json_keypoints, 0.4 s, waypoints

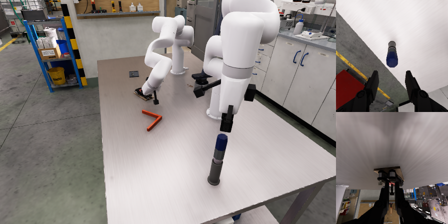R 406 66 65, 9 -67 -74, 99 14 -1, 11. L 303 728 296, 0 0 -100, -58 -82 0, 54. Camera 621 1123 645, -26 -79 -56, -95 31 0
{"right": {"points": [395.5, 146.6, 153.2, 390.8, 64.2, 64.7, 421.3, 68.6, 64.4]}, "left": {"points": [303.1, 727.4, 415.7, 281.6, 697.4, 295.7, 324.2, 758.0, 295.8]}}

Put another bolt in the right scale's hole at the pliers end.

{"right": {"points": [395.4, 146.7, 147.5, 396.1, 65.2, 58.9, 415.9, 68.0, 58.7]}, "left": {"points": [303.0, 727.6, 415.8, 281.5, 697.5, 295.8, 324.1, 758.1, 295.8]}}
